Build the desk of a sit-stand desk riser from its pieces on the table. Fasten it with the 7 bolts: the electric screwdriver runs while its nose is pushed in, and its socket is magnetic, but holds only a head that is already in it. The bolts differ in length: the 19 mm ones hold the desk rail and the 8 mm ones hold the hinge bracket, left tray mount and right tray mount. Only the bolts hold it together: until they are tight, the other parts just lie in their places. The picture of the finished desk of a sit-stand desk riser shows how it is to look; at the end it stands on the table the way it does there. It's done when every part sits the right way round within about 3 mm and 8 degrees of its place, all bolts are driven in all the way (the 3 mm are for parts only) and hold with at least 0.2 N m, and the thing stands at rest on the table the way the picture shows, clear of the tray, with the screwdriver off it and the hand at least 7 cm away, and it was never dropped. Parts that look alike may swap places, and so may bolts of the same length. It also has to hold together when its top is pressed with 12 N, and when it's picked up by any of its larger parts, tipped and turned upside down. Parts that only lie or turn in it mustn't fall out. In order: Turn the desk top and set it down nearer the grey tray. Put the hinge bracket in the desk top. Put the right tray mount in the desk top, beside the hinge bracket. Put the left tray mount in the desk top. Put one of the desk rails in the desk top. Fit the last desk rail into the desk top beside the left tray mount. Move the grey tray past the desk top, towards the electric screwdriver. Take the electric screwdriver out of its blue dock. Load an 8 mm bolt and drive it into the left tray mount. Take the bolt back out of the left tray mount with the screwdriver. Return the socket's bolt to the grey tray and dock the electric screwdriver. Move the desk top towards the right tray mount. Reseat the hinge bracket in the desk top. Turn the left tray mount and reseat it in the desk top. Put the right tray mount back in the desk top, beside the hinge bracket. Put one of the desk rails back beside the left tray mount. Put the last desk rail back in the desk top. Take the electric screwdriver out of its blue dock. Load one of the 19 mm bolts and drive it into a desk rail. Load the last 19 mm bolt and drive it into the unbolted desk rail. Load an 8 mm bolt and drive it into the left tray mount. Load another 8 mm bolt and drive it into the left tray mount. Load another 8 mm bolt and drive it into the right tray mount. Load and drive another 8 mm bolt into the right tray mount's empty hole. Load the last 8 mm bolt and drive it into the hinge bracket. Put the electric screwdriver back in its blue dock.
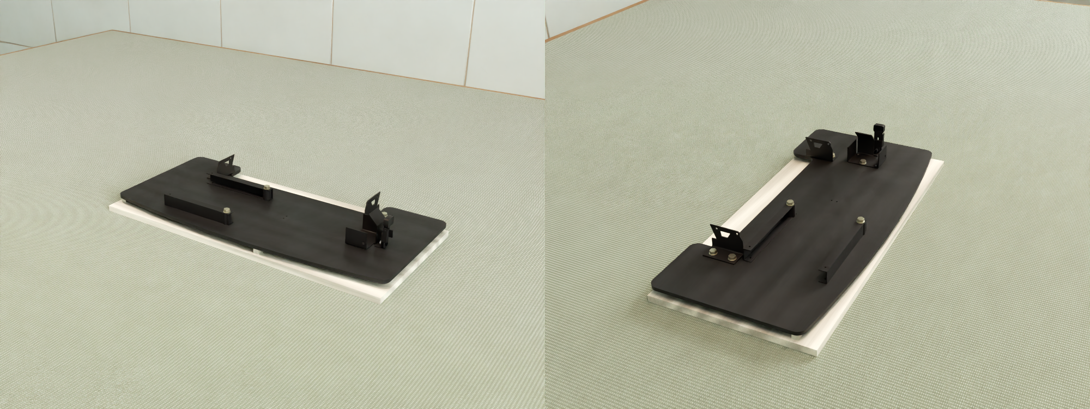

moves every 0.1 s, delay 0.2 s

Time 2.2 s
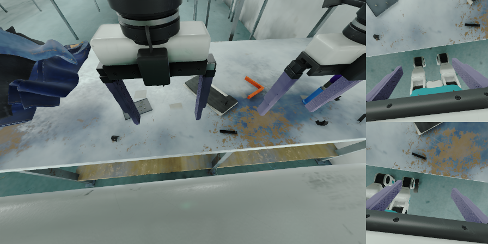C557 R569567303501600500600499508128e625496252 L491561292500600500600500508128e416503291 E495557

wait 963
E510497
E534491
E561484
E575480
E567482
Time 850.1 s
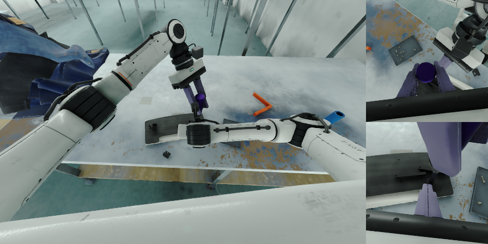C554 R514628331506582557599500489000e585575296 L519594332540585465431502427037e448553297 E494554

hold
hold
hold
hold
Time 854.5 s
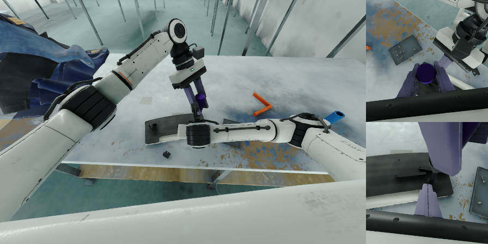C554 R514628331507582557599500489000e585575296 L519594332539586466431502428036e448552297 E494554

hold
hold
hold
hold
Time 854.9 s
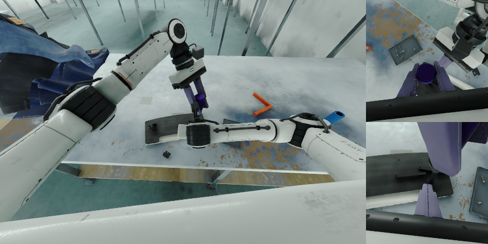C554 R514628331507582557599500489000e585575296 L519594332539586466431502427037e448553297 E494554

hold
hold
hold
hold
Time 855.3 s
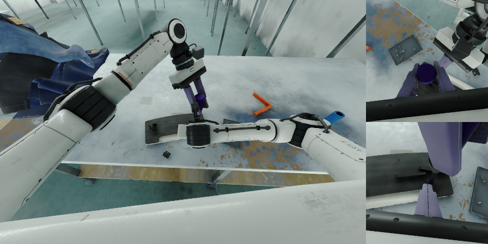C554 R514628331507582557599500489000e585575296 L519594332539585466431503427036e448552297 E494554

hold
hold
hold
hold
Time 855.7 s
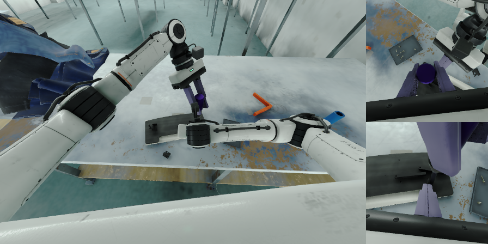C554 R514628331507582557599500489000e585575296 L519594332539585466431502427037e448553297 E494554

hold
hold
hold
L500502500499500504490
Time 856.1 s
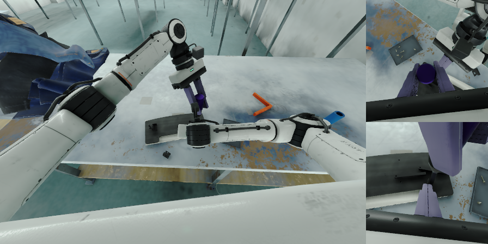C554 R514628331507582557599500489000e585575296 L519594332539585466431503427036e448553297 E494554

L499502500499500503490
L499502499499500503490
hold
hold
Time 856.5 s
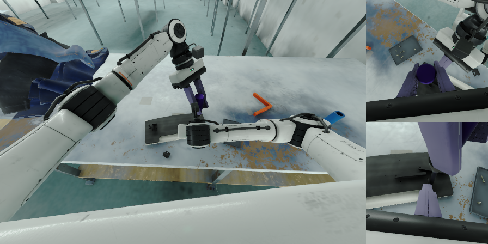C554 R514628331507582557599500489000e585575296 L519594332539585466431502427037e448552297 E494554

hold
hold
hold
hold
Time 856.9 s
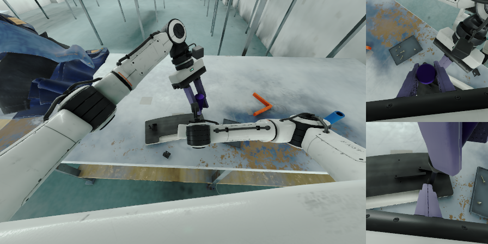C554 R514628331507582557599500489000e585575296 L519594332539585466432502427037e448553297 E494554

hold
hold
hold
hold
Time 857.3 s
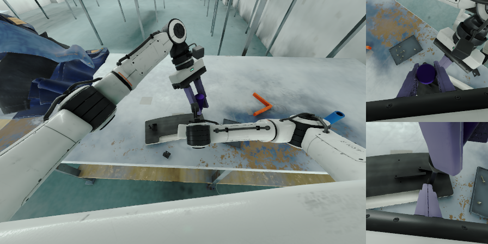C554 R514628331507582557599500489000e585575296 L519594332540585466432502427037e448553297 E494554

hold
hold
hold
hold
